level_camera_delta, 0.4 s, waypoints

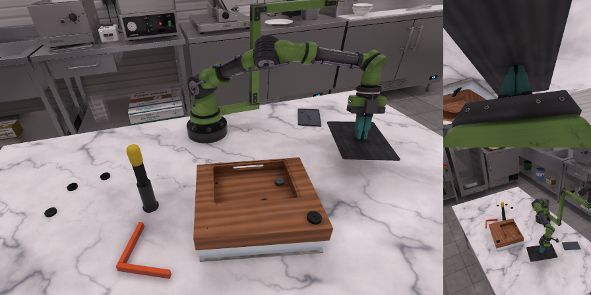R 422 476 704, -3 96 -27, 99 0 -11, 7. Camera 592, -3 58 81, 100 5 0

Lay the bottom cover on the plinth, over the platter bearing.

R412479456500534502493
